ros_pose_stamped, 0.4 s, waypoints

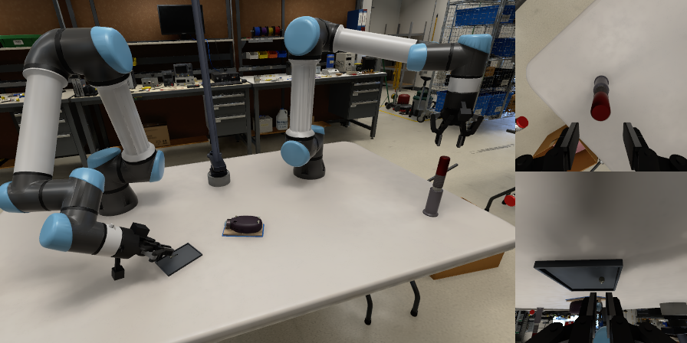R 454 -238 44, -33 69 -64, -90 -43 0, 10. L 516 666 276, 1 1 -100, -63 -78 -1, 48. Camera 1143 -150 581, -87 25 -43, 30 95 -4
right_pose: {position: {x: 0.4544, y: -0.2384, z: 0.0445}, orientation: {x: -0.767, y: 0.484, z: 0.356, w: 0.225}}
right_gripper: {position: 0.0101}
left_pose: {position: {x: 0.5161, y: 0.6657, z: 0.2756}, orientation: {x: -0.943, y: 0.332, z: -0.002, w: 0.004}}
left_gripper: {position: 0.0483}

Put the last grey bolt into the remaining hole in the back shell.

right_pose: {position: {x: 0.4524, y: -0.2347, z: 0.0277}, orientation: {x: -0.765, y: 0.483, z: 0.359, w: 0.228}}
left_pose: {position: {x: 0.5162, y: 0.6656, z: 0.2756}, orientation: {x: -0.943, y: 0.332, z: -0.002, w: 0.004}}
